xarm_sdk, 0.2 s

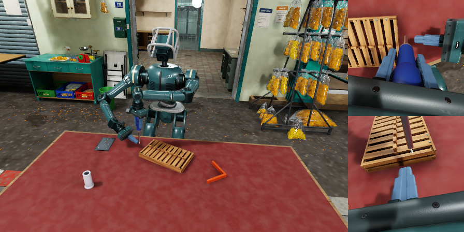R 468 -78 814, 22 88 -42, 97 -24 0, 0. L 494 -42 963, 1 -1 -100, -52 -85 0, 36. Base. Camera 1544 399 1625, -87 -18 -47, -22 98 3
right.set_servo_cartesian([468.1, -77.8, 813.6, -179.5, -65.1, 75.4])
right.set_gripper_position(0)
left.set_servo_cartesian([493.8, -42.1, 963.0, 179.8, -0.7, -31.4])
left.set_gripper_position(275)
base.move(0.0, 0.0, 0.0)

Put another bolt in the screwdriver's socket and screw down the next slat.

right.set_servo_cartesian([469.9, -46.3, 825.1, -179.8, -62.2, 73.6])
right.set_gripper_position(2)
left.set_servo_cartesian([522.0, -4.0, 964.0, 179.8, -0.8, -31.3])
left.set_gripper_position(0)
